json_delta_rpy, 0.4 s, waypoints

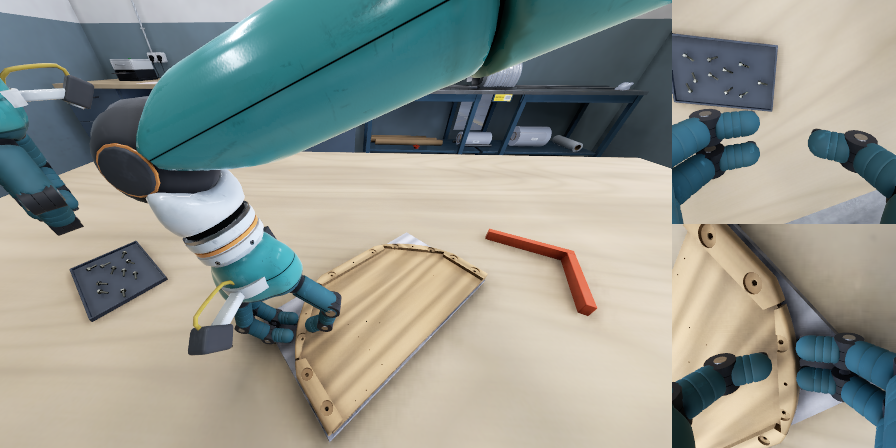R 343 53 18, -2 -35 -94, 6 94 -35, 15, tips 0 -17 130, 12 16 130, -12 16 131. L 380 310 150, 0 0 -100, -54 -84 0, 30, tips 0 24 130, 12 -23 131, -12 -23 131. Base. Head 3 36. Camera 196 4 292, 81 4 -59, 5 -100 0

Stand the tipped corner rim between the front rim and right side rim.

{"right": {"position": {"x": 2.6, "y": 2.5, "z": 0.8}, "rotation": {"roll": 3.4, "pitch": -0.3, "yaw": 0.0}, "thumb": {"thumb_x": 0.0, "thumb_y": 0.1, "thumb_z": 0.1}, "index": {"index_x": 0.0, "index_y": -0.9, "index_z": -0.1}, "middle": {"middle_x": 0.0, "middle_y": -0.4, "middle_z": -0.4}}, "left": {"position": {"x": 0.3, "y": -0.2, "z": 0.1}, "thumb": {"thumb_x": 0.0, "thumb_y": -0.1, "thumb_z": 0.0}, "index": {"index_x": 0.0, "index_y": -0.1, "index_z": -0.1}, "middle": {"middle_x": 0.0, "middle_y": -0.1, "middle_z": -0.1}}, "head": {"pan": -0.1, "tilt": 0.0}}
